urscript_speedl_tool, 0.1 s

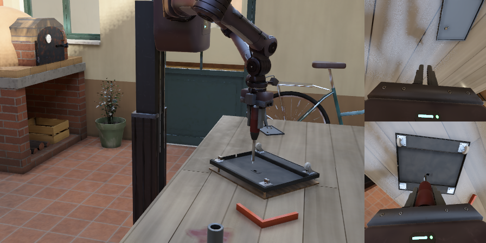R 266 404 1487, 0 100 1, 68 1 -74, 35. L 391 531 1955, 22 94 -26, 96 -17 21, 9. Base. Camera 1367, 0 26 97, 100 -1 0

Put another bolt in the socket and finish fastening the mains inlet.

speedl(in_tool([0.003, 0.004, 0.058, 0.00, 0.00, 0.00]), a=5) # right
rq_move(254) # right
speedl(in_tool([0.061, 0.066, -0.011, 0.03, 0.31, -1.64]), a=5) # left
rq_move(233) # left
set_base([0.000, 0.000, 0.00])
